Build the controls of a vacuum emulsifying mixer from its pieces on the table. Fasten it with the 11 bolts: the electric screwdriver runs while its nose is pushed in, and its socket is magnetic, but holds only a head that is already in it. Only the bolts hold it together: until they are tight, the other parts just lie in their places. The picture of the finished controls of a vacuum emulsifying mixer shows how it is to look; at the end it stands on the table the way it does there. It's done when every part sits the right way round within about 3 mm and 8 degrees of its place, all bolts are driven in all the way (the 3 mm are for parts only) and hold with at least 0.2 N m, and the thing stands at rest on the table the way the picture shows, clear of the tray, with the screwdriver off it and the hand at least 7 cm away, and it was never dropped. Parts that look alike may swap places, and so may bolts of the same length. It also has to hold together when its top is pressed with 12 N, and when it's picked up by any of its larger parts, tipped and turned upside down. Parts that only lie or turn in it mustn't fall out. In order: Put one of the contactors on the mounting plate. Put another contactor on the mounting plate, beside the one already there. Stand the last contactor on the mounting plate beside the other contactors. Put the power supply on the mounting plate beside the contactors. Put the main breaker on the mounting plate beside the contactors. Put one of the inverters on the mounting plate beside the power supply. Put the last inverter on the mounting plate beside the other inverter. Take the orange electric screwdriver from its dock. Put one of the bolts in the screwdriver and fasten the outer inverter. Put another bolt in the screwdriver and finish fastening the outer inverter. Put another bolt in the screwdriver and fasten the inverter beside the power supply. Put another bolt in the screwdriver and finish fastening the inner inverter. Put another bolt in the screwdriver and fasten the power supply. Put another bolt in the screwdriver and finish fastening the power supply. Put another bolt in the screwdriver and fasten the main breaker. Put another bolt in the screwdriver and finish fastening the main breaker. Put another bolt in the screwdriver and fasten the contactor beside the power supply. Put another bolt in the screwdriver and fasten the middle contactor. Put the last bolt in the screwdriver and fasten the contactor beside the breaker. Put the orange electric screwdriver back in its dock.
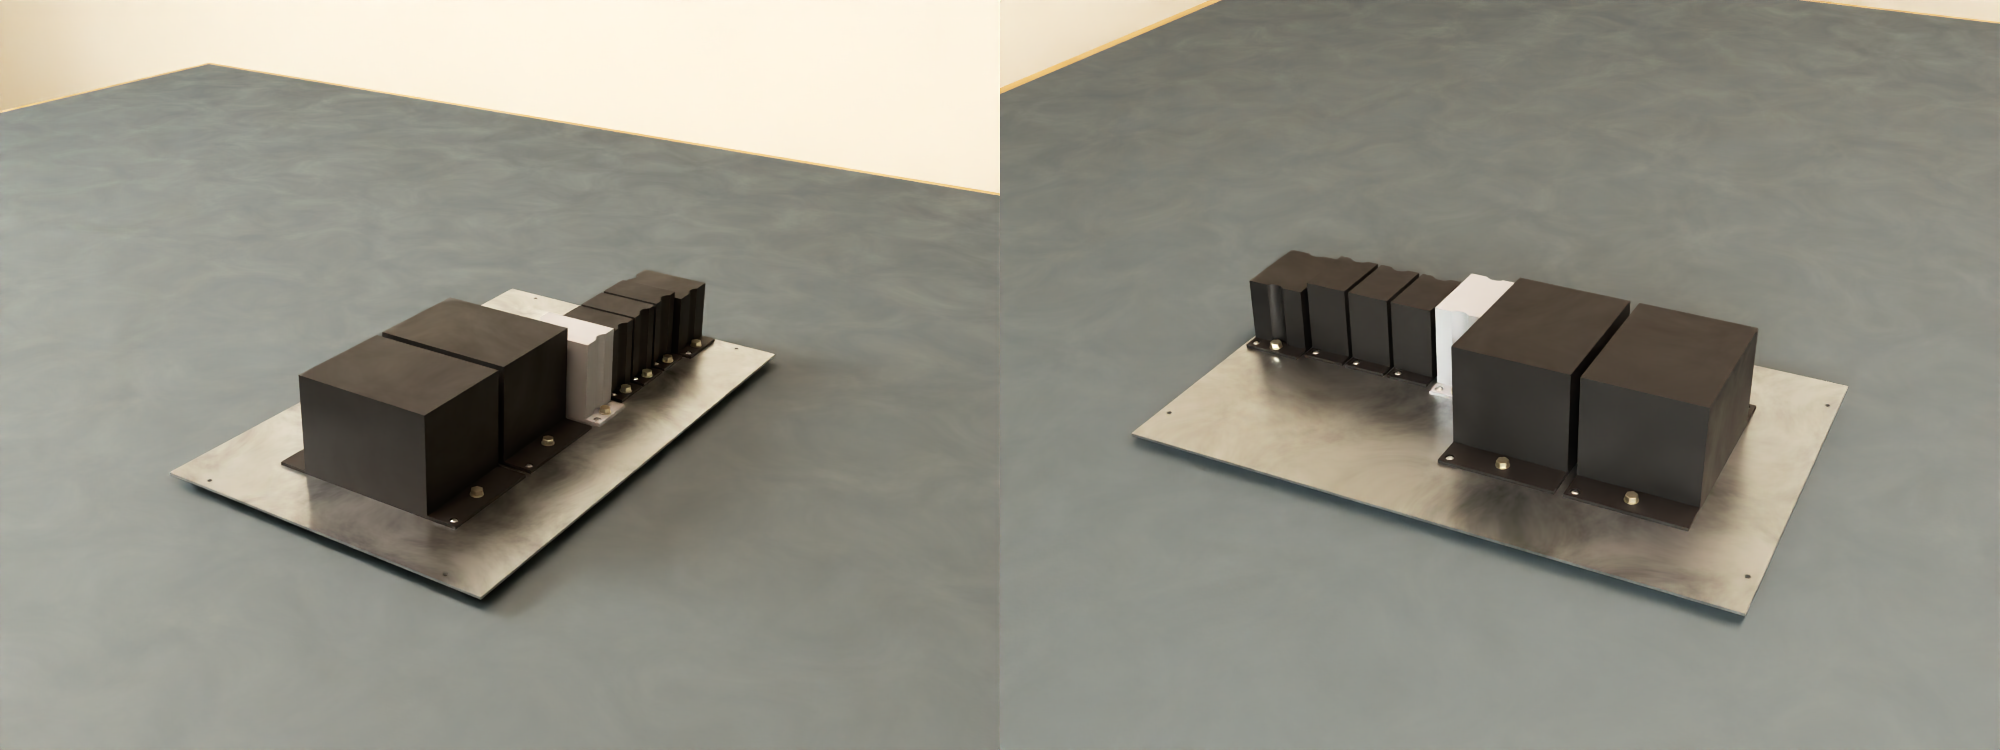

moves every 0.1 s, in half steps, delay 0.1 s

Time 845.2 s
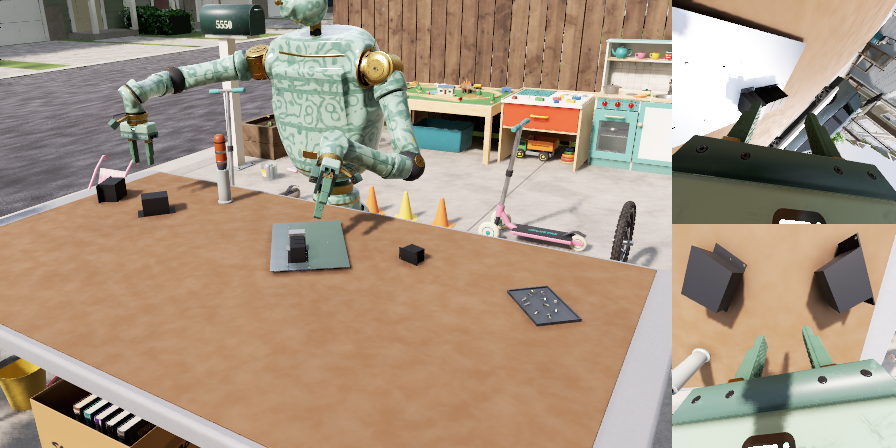C522 R341633730500600500409500542050e354579801 L486636625482556419531426441061e551633706

L531480495520460574500
L535486492523460573500
L538494489523460573500
L543504489526460572500
L548510487528460571500
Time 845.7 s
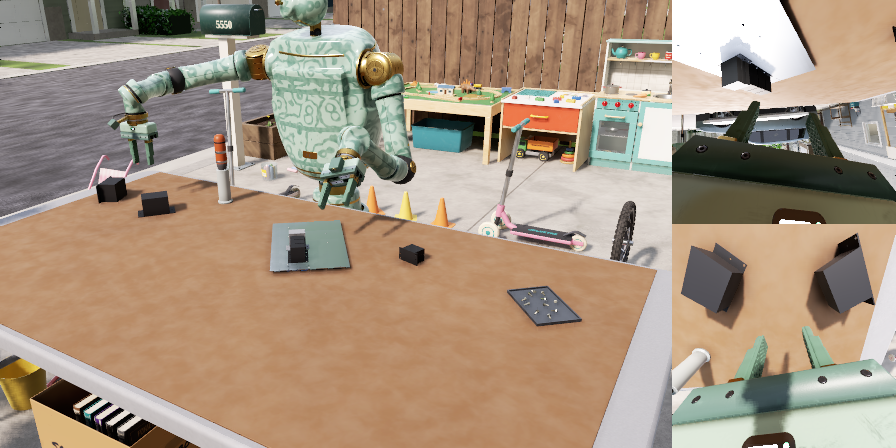C522 R341633730500600500409500542050e354579801 L495633623472557423586478453065e545639716

L551516486529460569500
L553520485531460570500
L556522484533460571500
L556522484534460569500
L555520486535460565500
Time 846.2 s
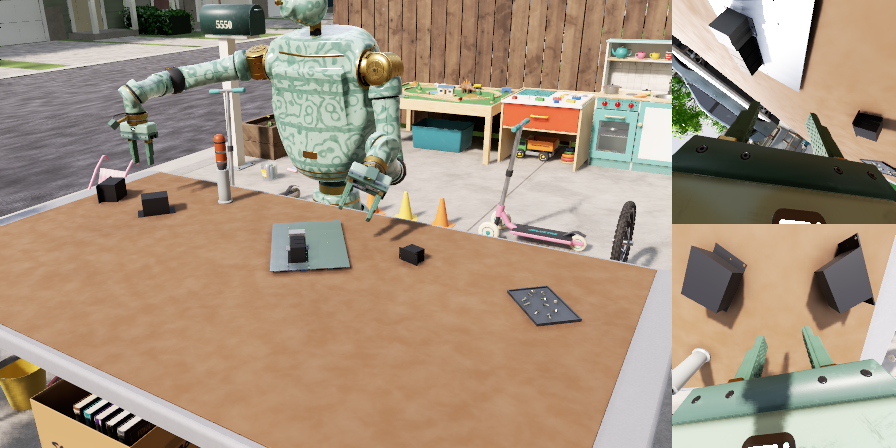C522 R341633730500600500409500542050e354579801 L508638619462557427588546490065e539641722

L554518488537460566500
L552516489538460564500
L554518488540460565500
L553518487540460565500
L554520488543460564500
